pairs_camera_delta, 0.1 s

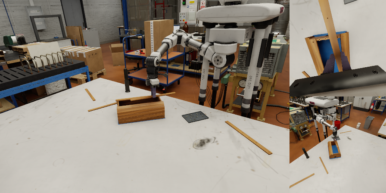R 58 -11 1201, 6 90 43, 26 40 -88, 20. Base. Camera 661, -5 -90 -42

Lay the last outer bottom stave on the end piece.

position x=-9 y=-10 z=+23 rotation rx=+0.2 ry=+3.6 rz=+1.7 grip=-3 | base forward=+0 left=+0 turn_left=+0.0
